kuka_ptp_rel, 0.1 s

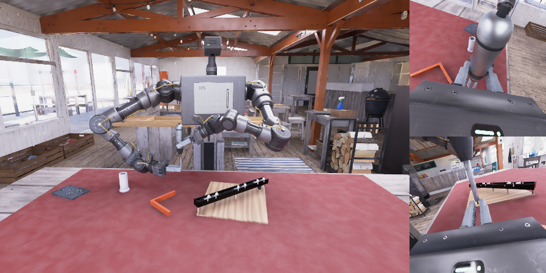R joints 35 65 -118 114 38 33 -146, 282 -199 94, 34 94 0, 94 -34 0, 11. L joints 57 5 -78 123 -47 -32 -100, 286 -192 224, -8 -87 -49, -100 9 0, 35. Torso joints 747. Base. Camera 1359 -188 527, -96 11 -24, 11 99 0

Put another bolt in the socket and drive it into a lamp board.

R: PTP_REL {A1 -0.27, A2 0.69, A3 -0.05, A4 -0.31, A5 0.20, A6 1.00, A7 0.17}
R: GRIP(17.6)
L: PTP_REL {A1 0.61, A2 -0.16, A3 0.19, A4 0.41, A5 -0.45, A6 -0.03, A7 1.08}
L: GRIP(0.5)
